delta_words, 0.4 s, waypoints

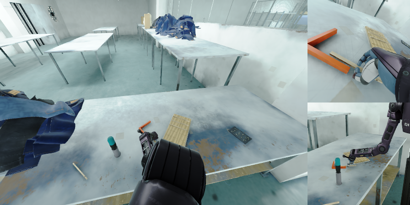R -18 777 491, -17 97 20, 77 0 64, 1, tips 15 29 90, 16 46 92, 5 38 53, -9 36 47, -18 35 43. Base. Head -70 39. Camera 789, 0 63 78, 100 0 0

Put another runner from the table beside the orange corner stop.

R left 3 down 12 near 2 tipaway 0 close 1t501514493i503486490m500500500r500500500l500500500 B500500500 E500500
